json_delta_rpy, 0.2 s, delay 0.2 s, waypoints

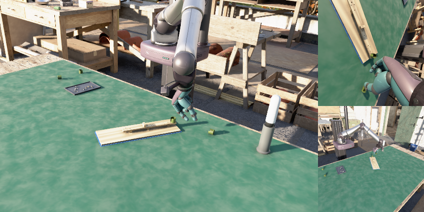R 427 418 70, -26 50 -82, -25 -86 -45, 20, tips 15 22 125, 15 71 125, 7 44 74, -10 40 66, -21 39 59. Base. Camera 1290 919 604, -71 -54 -44, -62 78 5

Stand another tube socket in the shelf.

{"arm": {"position": {"x": -19.8, "y": 19.1, "z": 1.7}, "rotation": {"roll": 1.2, "pitch": 9.2, "yaw": -19.1}, "thumb": {"thumb_x": -0.2, "thumb_y": 0.1, "thumb_z": -0.4}, "index": {"index_x": -0.3, "index_y": 0.3, "index_z": 0.0}, "middle": {"middle_x": -0.1, "middle_y": 0.1, "middle_z": -0.4}, "ring": {"ring_x": 0.0, "ring_y": 0.1, "ring_z": 0.4}, "little": {"little_x": 0.0, "little_y": 0.0, "little_z": 0.4}}, "base": {"forward": 0.2, "left": -0.4, "turn_left": 0.0}}
